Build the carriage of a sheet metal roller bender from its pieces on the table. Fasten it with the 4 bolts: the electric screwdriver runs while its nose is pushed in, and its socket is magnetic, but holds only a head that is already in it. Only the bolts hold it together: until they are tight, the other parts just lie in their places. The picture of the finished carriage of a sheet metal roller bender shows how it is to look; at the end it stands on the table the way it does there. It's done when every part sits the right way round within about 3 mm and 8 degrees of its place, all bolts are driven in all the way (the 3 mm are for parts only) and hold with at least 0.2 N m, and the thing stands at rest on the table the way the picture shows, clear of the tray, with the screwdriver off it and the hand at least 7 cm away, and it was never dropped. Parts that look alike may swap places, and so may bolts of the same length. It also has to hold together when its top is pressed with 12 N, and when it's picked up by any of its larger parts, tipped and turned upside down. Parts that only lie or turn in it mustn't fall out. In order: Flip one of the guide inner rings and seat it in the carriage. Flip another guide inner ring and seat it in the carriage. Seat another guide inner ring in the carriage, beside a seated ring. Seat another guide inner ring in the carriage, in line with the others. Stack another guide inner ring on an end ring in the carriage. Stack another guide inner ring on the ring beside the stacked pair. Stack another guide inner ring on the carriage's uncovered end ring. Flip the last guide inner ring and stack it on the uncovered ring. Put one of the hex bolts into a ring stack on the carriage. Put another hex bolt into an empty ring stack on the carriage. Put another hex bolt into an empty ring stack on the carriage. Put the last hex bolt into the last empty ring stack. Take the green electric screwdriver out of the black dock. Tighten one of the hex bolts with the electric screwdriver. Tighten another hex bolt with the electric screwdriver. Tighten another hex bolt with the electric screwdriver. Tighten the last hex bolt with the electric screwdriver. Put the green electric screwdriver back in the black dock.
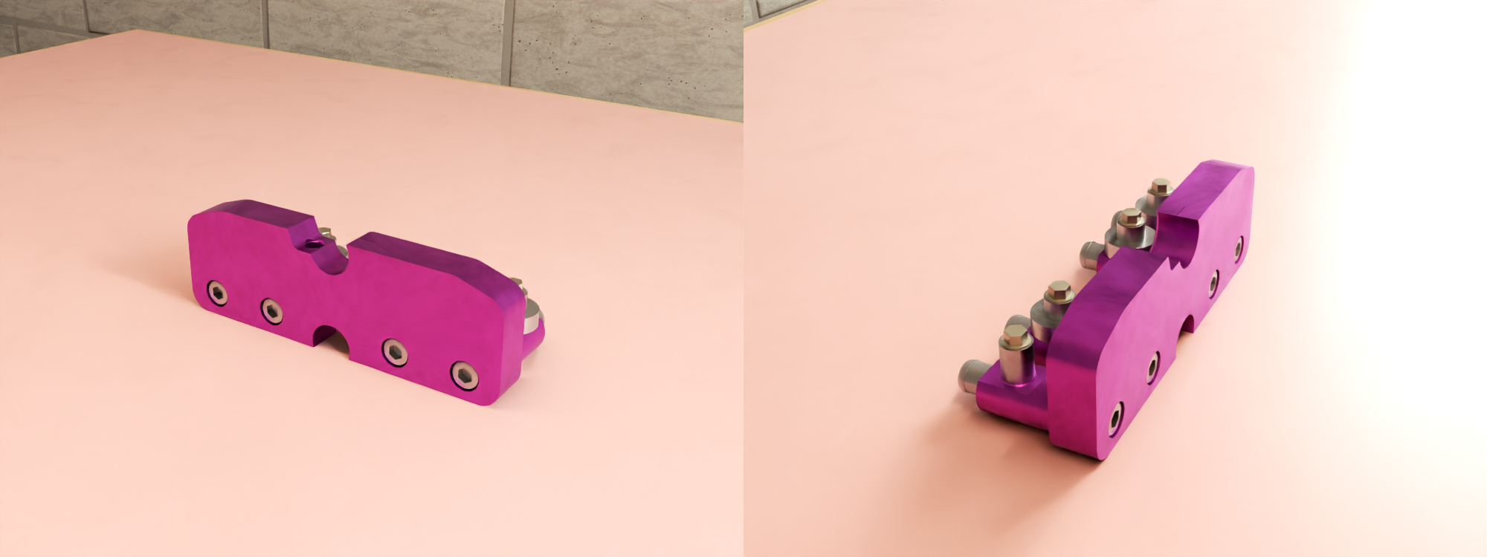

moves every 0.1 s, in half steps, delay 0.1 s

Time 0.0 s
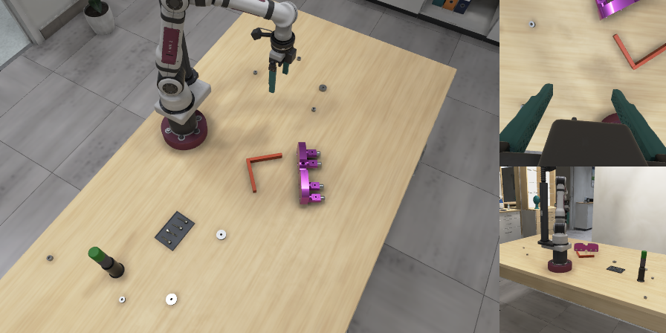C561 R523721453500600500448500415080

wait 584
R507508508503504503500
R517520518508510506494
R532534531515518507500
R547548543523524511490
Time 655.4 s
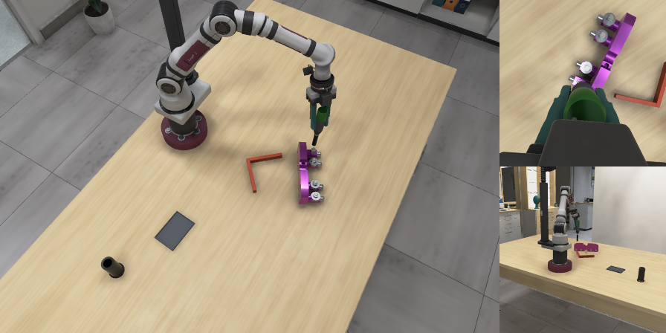C561 R554737420509596475405501470032

R424474450499504503500
R414492445499504503500
R409502444
R407502445499502503500
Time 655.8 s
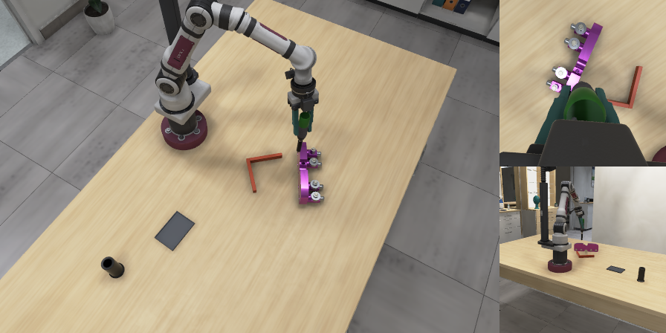C561 R538733410509596475404501472032

R409500444499504503500
R408500443
R407500443499504503500
R407498445
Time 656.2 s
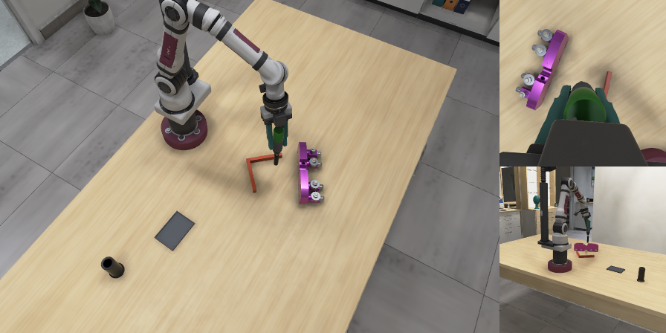C561 R518733397508596475404501474032

R409498444499504503500
R408500443
R409502444
R409500444499504503500
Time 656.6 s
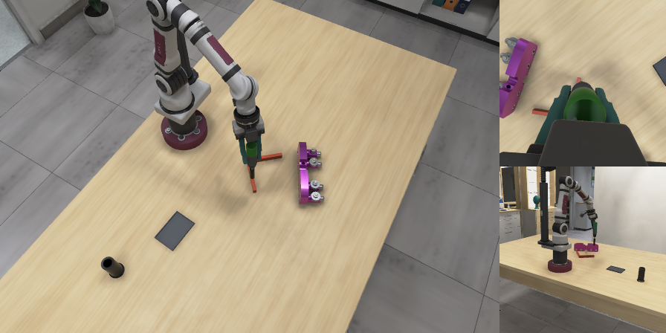C561 R498733385508596475403502475032

R410498446
R408498447
R405500446499504503500
R405500444
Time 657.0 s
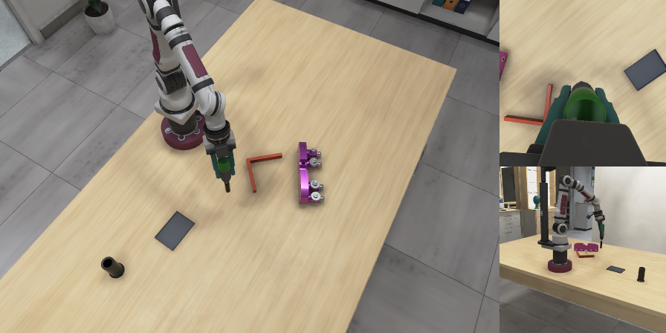C561 R478733373507596475403502477032

R405500444
R407502445497504503500
R410504446
R411500444499504503500
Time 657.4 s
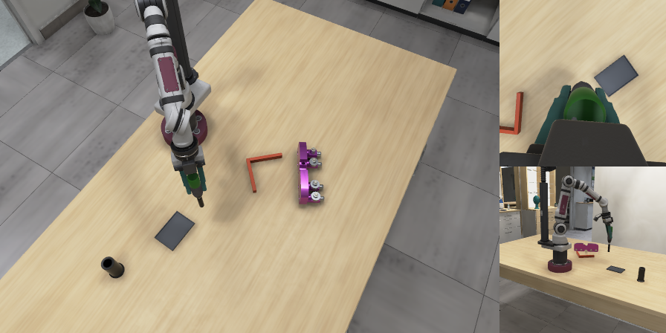C561 R458734361507596474402501479032

R410498442
R410500440499504503500
R412502441
R412502441
